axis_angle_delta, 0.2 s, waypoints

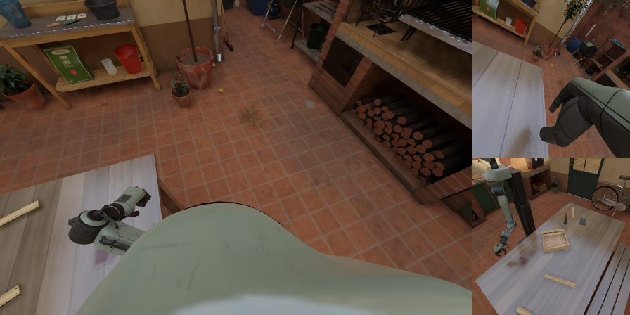R 418 330 106, 4 2 -100, 94 -35 3, 24, tips 20 26 149, 19 86 150, 8 53 89, -13 48 80. Base. Head -12 57. Camera 97 -15 836, 54 -12 -84, -21 -98 0

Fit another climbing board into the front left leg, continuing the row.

position: -0.7 0.9 0.0; rotation: 0.00 0.00 1.00 1.2; gripper: 2.4; thumb: 0.0 0.0 0.0; index: 0.0 -0.1 0.0; middle: 0.0 0.0 -0.1; ring: 0.0 0.1 0.0
base: 1.1 0.0 1.9
